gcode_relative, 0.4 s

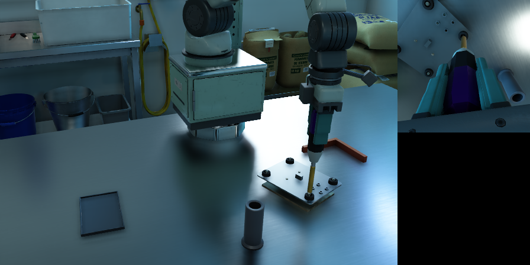R 503 31 966, 0 0 -100, 96 -28 0, 32. Camera 1160 -483 1364, -84 30 -44, 34 94 -1

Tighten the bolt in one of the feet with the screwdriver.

G91 G1 X-0.6 Y0.4 Z-2.8 A0.0 B0.0 C0.0 S0.0
